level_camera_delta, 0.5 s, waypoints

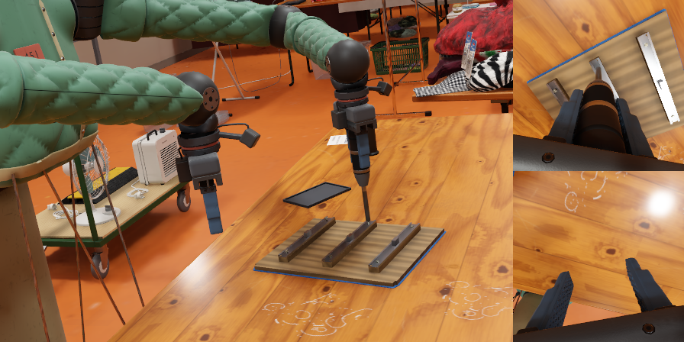R -140 434 1207, 0 100 0, 13 0 -99, 60. L 146 468 1537, 1 100 1, 29 1 -96, 35. Camera 635, -4 29 96, 99 15 0

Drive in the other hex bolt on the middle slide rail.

R500500500500498500500 L499506500500501501490
